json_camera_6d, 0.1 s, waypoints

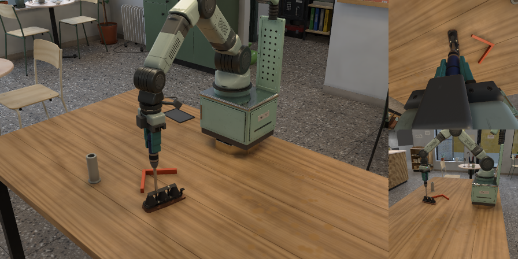R -132 53 1350, 0 90 43, -56 -36 74, 31. Camera 883, -1 -89 -45
{"arm": {"position": [-0.132, 0.053, 1.350], "rotation": [-0.825, 0.246, -0.508, -0.564, -0.358, 0.744], "gripper": 0.031}}

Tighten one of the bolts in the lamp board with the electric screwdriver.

{"arm": {"position": [-0.133, 0.035, 1.341], "rotation": [-0.820, 0.237, -0.521, -0.572, -0.355, 0.739], "gripper": 0.000}}
